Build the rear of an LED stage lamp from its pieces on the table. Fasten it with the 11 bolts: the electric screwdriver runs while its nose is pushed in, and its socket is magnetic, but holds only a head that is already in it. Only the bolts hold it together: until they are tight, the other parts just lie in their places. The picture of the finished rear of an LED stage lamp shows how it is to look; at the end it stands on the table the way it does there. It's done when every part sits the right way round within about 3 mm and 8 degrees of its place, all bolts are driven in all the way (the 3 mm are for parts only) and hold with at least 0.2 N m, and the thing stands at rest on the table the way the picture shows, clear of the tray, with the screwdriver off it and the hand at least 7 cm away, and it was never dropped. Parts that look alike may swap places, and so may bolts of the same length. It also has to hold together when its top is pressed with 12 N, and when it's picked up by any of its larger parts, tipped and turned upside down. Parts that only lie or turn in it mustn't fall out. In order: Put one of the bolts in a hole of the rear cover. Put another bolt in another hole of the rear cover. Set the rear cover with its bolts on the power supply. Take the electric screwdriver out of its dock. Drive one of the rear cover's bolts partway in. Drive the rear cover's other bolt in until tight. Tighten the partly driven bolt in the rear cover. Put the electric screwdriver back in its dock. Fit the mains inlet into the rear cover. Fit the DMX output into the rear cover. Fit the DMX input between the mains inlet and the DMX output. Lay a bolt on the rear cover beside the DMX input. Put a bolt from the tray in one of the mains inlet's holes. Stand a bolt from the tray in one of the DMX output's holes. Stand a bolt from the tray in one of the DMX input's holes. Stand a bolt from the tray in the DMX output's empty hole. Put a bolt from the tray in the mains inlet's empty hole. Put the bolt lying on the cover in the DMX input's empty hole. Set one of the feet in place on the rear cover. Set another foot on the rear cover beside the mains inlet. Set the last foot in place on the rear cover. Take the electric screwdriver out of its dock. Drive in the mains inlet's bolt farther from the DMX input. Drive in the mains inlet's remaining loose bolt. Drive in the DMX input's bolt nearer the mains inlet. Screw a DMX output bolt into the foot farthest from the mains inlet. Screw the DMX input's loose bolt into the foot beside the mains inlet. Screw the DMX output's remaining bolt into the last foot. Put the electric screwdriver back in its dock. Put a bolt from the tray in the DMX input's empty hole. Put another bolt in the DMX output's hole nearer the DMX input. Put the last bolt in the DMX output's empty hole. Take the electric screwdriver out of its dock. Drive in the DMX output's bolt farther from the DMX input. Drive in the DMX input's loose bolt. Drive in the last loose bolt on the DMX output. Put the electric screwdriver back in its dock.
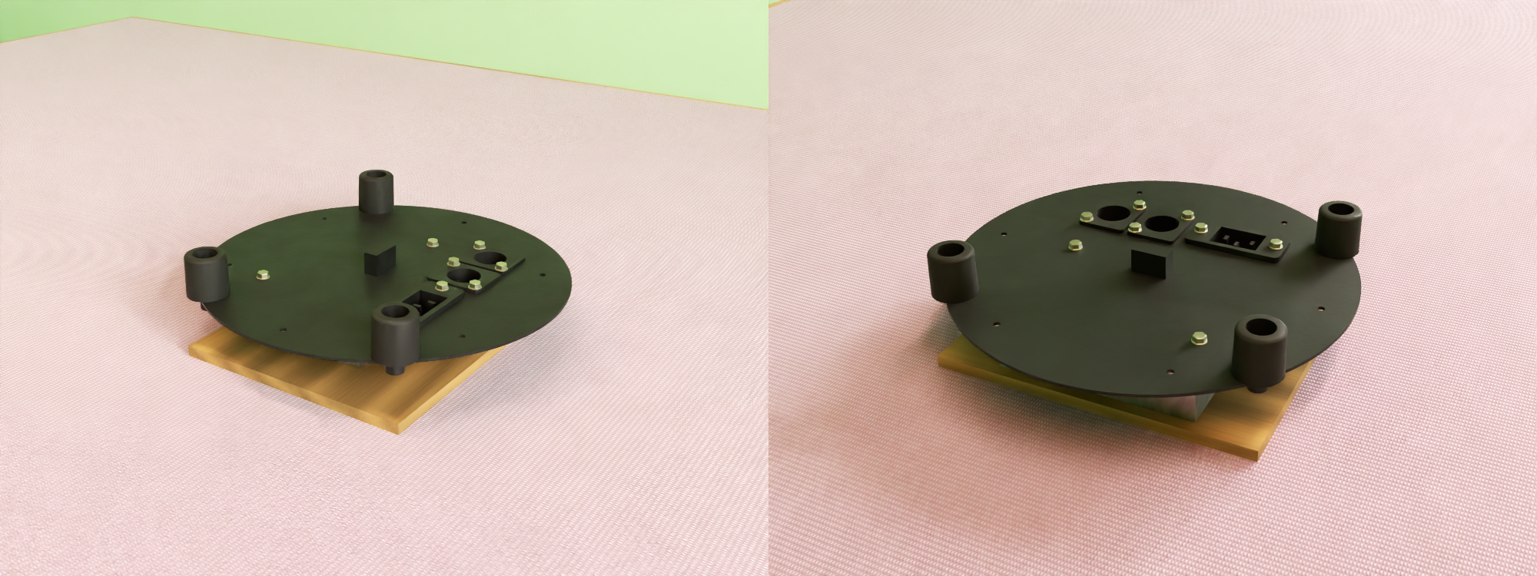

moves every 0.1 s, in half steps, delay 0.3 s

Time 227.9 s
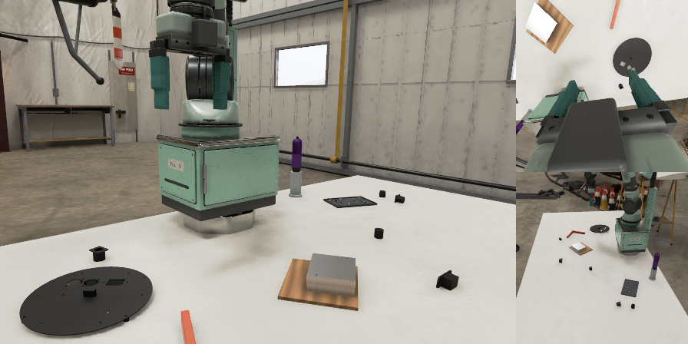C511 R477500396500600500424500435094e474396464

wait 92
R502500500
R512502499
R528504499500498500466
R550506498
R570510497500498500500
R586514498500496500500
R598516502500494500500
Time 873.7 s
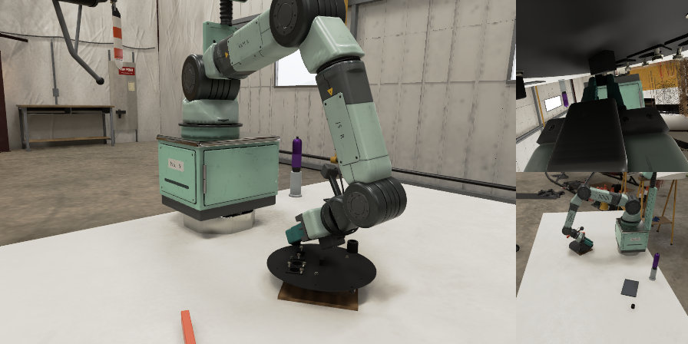C511 R523565432457553573414500449021e522462415

R500506500
hold
R500500500
hold
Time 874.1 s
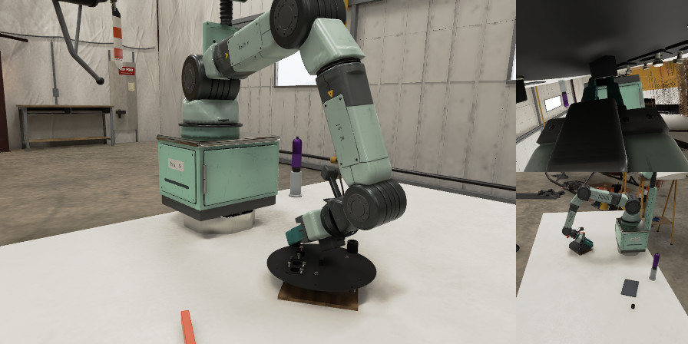C511 R523566432457553573414500449021e523462415

hold
hold
hold
hold
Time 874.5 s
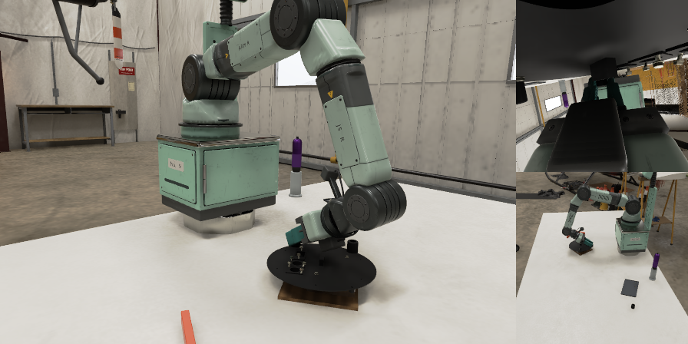C511 R523566432457553573414500449021e523462415

hold
R500500500500500500515
R500500500500500500507
hold
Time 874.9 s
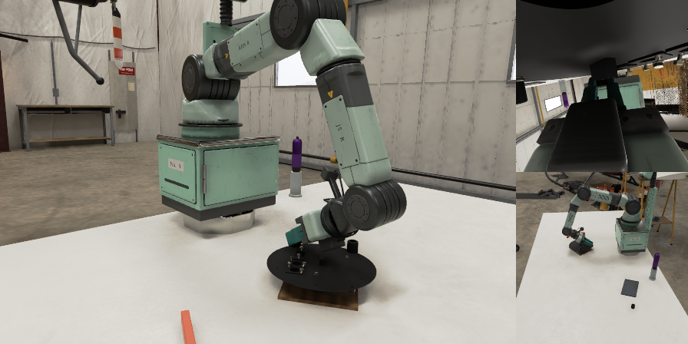C511 R523566432457553573414500449021e523462415

hold
hold
hold
hold
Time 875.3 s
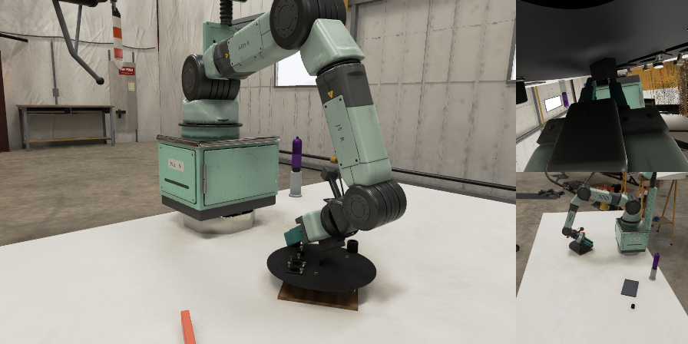C511 R523566432457553573414500449028e523462415

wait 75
R500498500
R502492498
R504484496
R512476493498498500500
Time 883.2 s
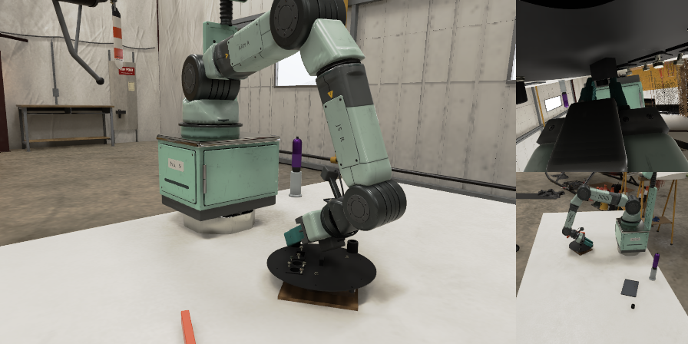C511 R523566432457553573414500449028e523462415

R522470495498496498506
R542468498494490496500
R560470501490486494500
R581478510488480491500
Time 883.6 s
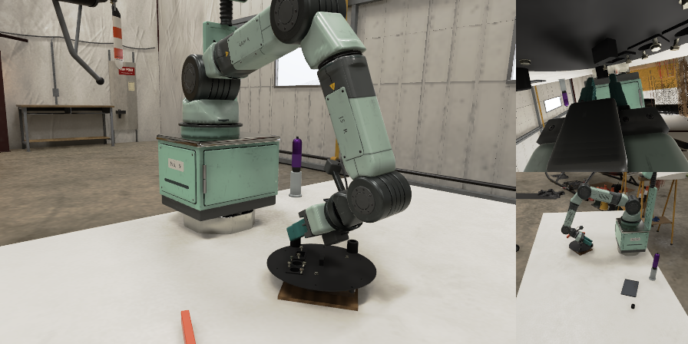C511 R526561431456554572415500448028e523459417

R591488520485478489500
R597494528485476489500
R598496534485476487500
R598498540487476487500
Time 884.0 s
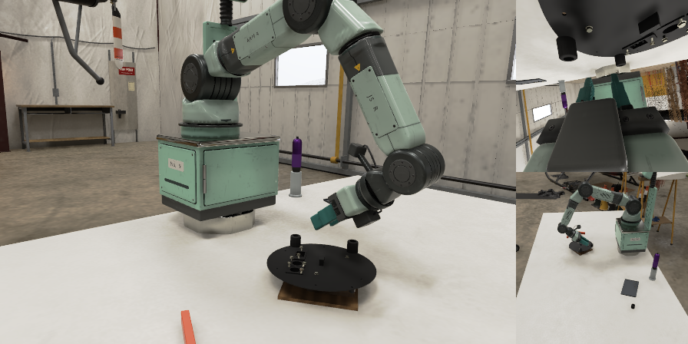C511 R542557433451563560423500437034e531454425

R592498546487478487500
R588500554487478485500
R585500556489480484500
R583502560489480486500
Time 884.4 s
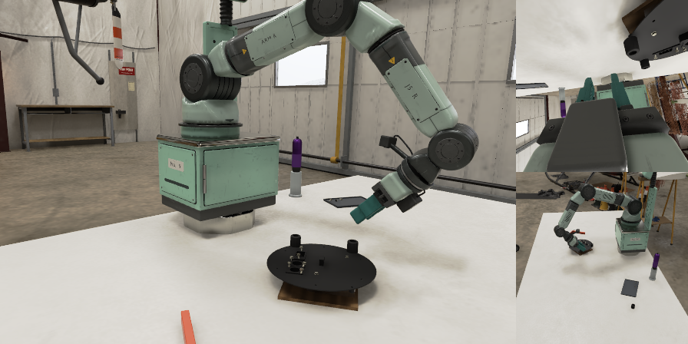C511 R565556443448574542437500423034e542454437

R577504565491478486500
R575504571491478484500
R571506573491480484500
R565506575493482484500
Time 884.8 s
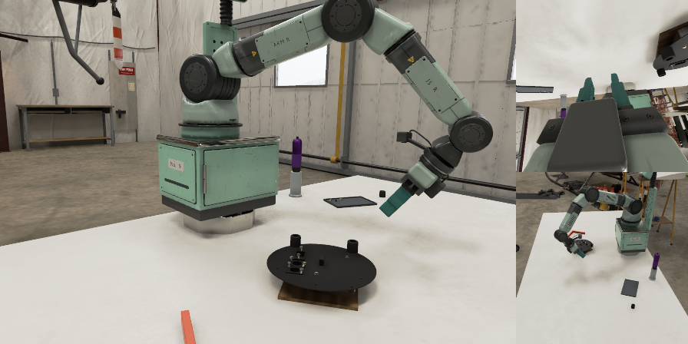C511 R580556454450581530448500415034e550454450

R564506583493480484500
R560508583493480484500
R554508586495482486500
R550508590495482486500
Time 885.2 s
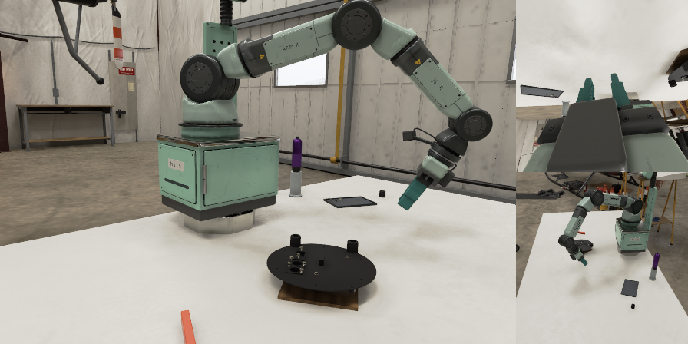C511 R595557471456588518461500408034e556456464

R546508594495482484500
R542508592497482484500
R538508596497482484500
R532508595497484486500
